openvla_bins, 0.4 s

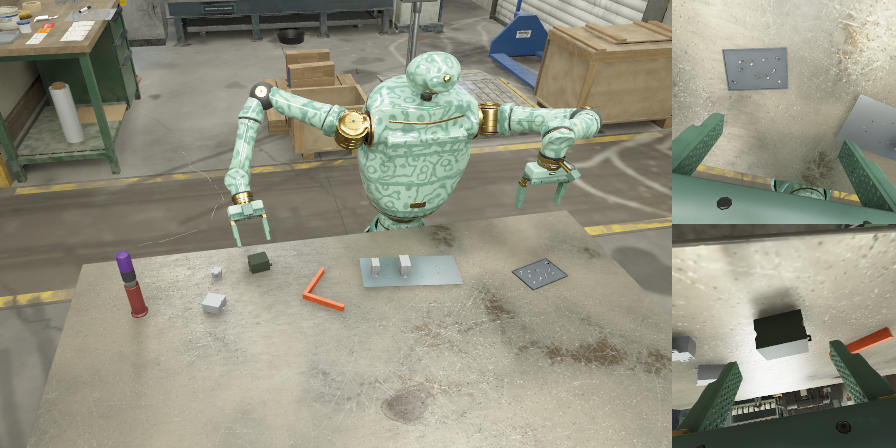R -265 52 1639, 27 96 -11, 92 -22 31, 84. L 580 -65 1463, -1 80 59, -98 11 -17, 110. Base. Camera 1090, 1 -80 -59

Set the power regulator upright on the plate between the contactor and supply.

132 146 127 128 128 128 195 128 128 128 128 128 128 255 128 128 128
